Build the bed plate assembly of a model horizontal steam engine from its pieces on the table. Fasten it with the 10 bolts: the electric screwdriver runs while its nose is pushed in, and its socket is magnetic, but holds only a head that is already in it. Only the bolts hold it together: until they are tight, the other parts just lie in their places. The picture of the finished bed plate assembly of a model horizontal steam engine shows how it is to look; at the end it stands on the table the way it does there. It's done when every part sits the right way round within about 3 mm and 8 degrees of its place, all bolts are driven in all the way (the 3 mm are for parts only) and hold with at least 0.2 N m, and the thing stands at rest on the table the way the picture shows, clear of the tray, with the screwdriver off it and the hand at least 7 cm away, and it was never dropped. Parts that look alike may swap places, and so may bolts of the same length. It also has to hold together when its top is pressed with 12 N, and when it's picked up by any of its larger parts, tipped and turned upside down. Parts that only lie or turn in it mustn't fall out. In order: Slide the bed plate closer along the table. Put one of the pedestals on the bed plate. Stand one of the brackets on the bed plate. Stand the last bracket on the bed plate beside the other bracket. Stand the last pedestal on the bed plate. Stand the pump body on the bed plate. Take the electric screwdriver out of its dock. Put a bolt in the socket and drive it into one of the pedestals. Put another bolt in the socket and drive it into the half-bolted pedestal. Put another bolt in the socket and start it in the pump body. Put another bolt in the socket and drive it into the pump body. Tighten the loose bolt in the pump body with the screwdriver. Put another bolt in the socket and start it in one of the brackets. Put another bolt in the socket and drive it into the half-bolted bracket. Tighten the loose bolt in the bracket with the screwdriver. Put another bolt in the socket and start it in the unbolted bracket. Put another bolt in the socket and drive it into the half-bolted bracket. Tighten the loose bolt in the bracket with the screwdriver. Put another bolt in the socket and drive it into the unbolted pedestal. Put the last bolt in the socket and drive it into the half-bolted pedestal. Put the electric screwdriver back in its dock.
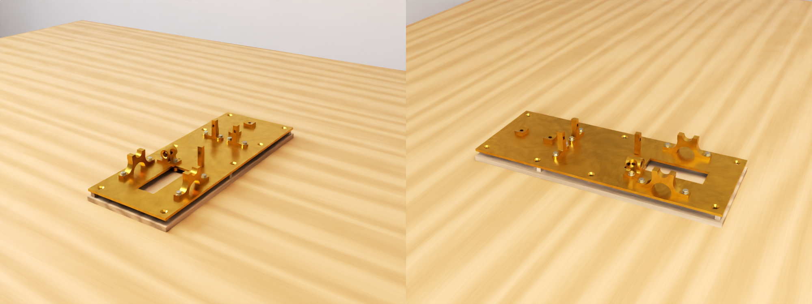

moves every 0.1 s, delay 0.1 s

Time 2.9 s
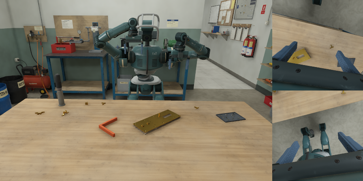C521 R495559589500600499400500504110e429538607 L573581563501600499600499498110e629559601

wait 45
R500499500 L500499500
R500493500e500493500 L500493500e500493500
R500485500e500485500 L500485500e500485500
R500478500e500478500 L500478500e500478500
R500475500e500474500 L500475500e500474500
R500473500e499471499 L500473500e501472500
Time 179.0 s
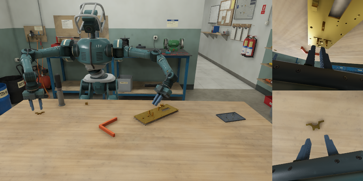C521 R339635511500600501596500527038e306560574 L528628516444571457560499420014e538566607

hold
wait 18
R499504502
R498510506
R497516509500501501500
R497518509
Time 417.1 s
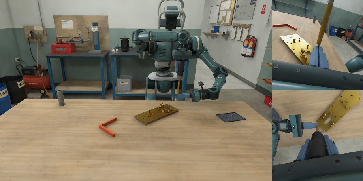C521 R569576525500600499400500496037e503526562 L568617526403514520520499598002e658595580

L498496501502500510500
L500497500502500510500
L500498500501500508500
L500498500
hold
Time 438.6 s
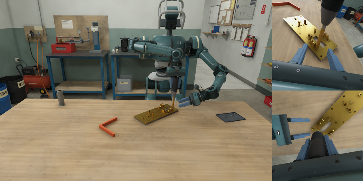C521 R562601522500600498400500495037e496539560 L570629520413545519521500598056e655589574

hold
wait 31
R501499500
hold
R500500501
R500501501
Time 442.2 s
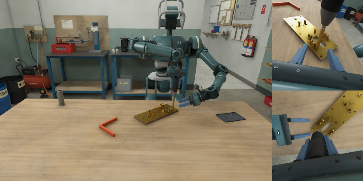C521 R562601521500600498400500495037e496539560 L570629520413545519521500598056e655589574

hold
hold
R500499500
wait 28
R500500500
R500503500
R501505500
R501507500
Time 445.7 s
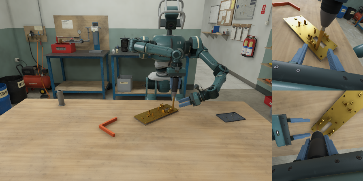C521 R562602522500600498400500495037e496540560 L570629520413545519521500598056e655589574

R500507500
R500506500500500499500
hold
hold
hold
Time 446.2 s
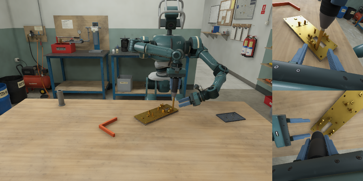C521 R562603522500600498400500495037e496540560 L570629520413545519521500598056e655589574

R500505500
hold
R499505500
hold
R500506500
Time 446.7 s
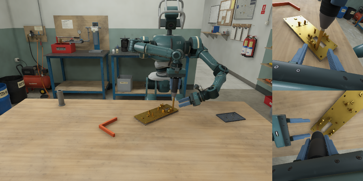C521 R562603522500600498400500495037e496540560 L570629520413545519521500598056e655589574

hold
hold
hold
hold
hold
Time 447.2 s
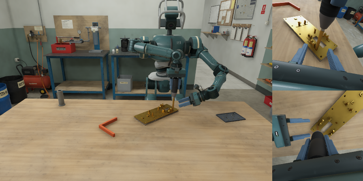C521 R562604522500600498400500495037e496540560 L570629520413545519521500598056e655589574

hold
hold
R501505500
hold
hold
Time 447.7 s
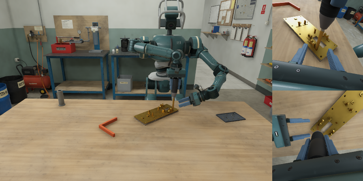C521 R562604522500600498400500495037e496540559 L570629520413545519521500598056e655589574

hold
R500505500
hold
hold
R500505500
